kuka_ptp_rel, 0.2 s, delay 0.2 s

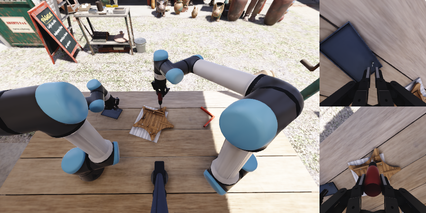R joints 31 14 93 106 90 66, 484 -9 218, -2 0 -100, -57 -82 1, 34. L joints -14 2 137 143 80 -156, 480 343 61, 11 -16 -98, 60 -78 19, 10. Camera -87 -1 855, 59 0 -81, -1 -100 0

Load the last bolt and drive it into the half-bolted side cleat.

R: PTP_REL {A1 0.00, A2 0.06, A3 0.12, A4 0.18, A5 0.00, A6 0.00}
R: GRIP(0.0)
